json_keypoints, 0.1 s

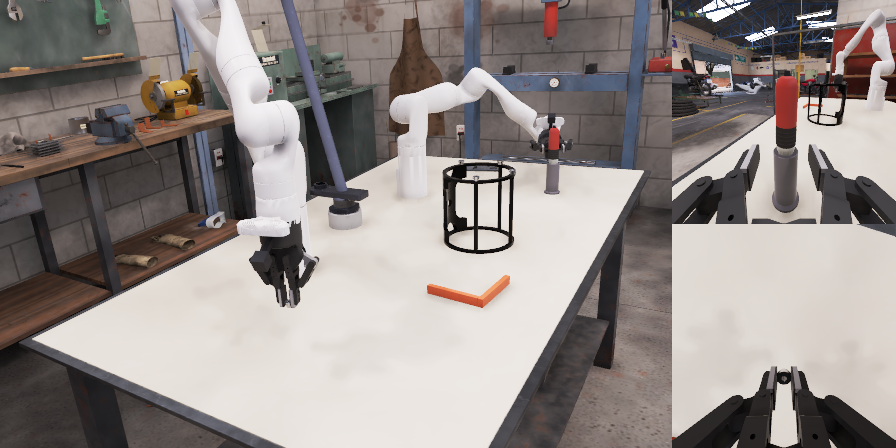R 287 -625 121, 0 -1 -100, -97 -24 0, 15. L 450 561 128, 32 -95 0, -95 -32 0, 54. Camera 917 -1345 588, -54 77 -34, 83 55 -8
{"right": {"points": [286.3, -624.4, 241.0, 303.6, -620.9, 121.1, 269.9, -629.3, 121.0]}, "left": {"points": [411.2, 674.7, 127.4, 415.1, 549.2, 127.7, 484.9, 573.0, 127.7]}}

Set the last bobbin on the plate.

{"right": {"points": [290.0, -578.3, 259.0, 303.9, -574.0, 139.1, 277.0, -581.9, 138.9]}}
